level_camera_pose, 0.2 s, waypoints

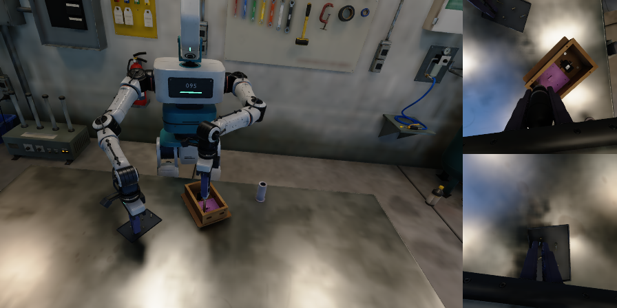R -294 826 666, 0 100 0, -64 0 77, 9. L -38 681 751, 0 100 0, 13 0 99, 34. Base. Camera 855, 5 56 83, 100 -9 0
R427706417500600500436500577009 L491670438500600500513500599034 B500500500

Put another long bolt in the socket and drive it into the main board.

R426706417500600500436500577010 L490669438500600500513500599024
